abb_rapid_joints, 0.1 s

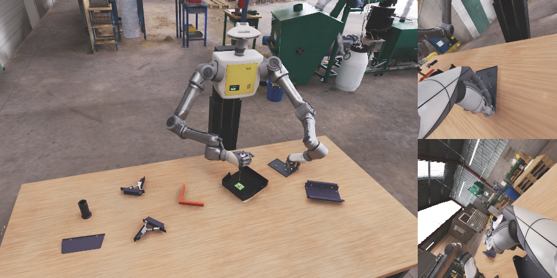R joints 21 41 -23 102 114 -22 26, 661 -127 969, 1 100 4, 100 -1 3, 0, tips 22 61 117, 21 38 77, 6 37 76, -10 33 70. L joints 50 27 -40 64 88 -101 -92, 628 176 775, -7 5 -100, 64 77 -1, 0, tips 19 -44 122, 20 -56 122, 7 -48 68, -11 -47 60. Torso joints 730. Base. Camera 1674 -729 1892, -77 26 -58, 29 95 4
T_ROB_R: MoveAbsJ [21.1,40.6,-23.1,101.8,113.7,-22.3,25.7], vmax, fine, tool0;
T_ROB_R: g_MoveTo 0.0;
T_ROB_R: Set_thumb [21.9,61.1,116.7];
T_ROB_R: Set_index [21.1,37.9,77.0];
T_ROB_R: Set_middle [6.1,36.8,76.1];
T_ROB_R: Set_ring [-9.9,33.1,70.0];
T_ROB_L: MoveAbsJ [50.3,27.1,-39.6,63.7,87.6,-100.5,-92.4], vmax, fine, tool0;
T_ROB_L: g_MoveTo 0.0;
T_ROB_L: Set_thumb [18.7,-44.2,121.6];
T_ROB_L: Set_index [20.1,-56.1,122.4];
T_ROB_L: Set_middle [6.8,-48.2,67.9];
T_ROB_L: Set_ring [-10.9,-46.8,60.4];
Set_torso [730.3];
Set_base [0.0,0.0,0.0];

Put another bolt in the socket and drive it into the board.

T_ROB_R: MoveAbsJ [21.3,41.0,-23.5,102.0,113.4,-21.9,26.1], vmax, fine, tool0;
T_ROB_R: Set_thumb [24.2,70.8,111.4];
T_ROB_R: Set_index [22.1,48.0,59.1];
T_ROB_R: Set_middle [6.2,47.8,61.2];
T_ROB_R: Set_ring [-9.9,46.1,58.0];
T_ROB_L: MoveAbsJ [50.5,27.4,-39.3,64.5,87.9,-101.1,-91.6], vmax, fine, tool0;
T_ROB_L: Set_thumb [18.7,-48.2,120.6];
T_ROB_L: Set_index [20.1,-53.1,121.4];
T_ROB_L: Set_middle [6.8,-48.0,67.9];
T_ROB_L: Set_ring [-10.9,-46.9,60.5];
Set_base [0.0,0.1,0.0];
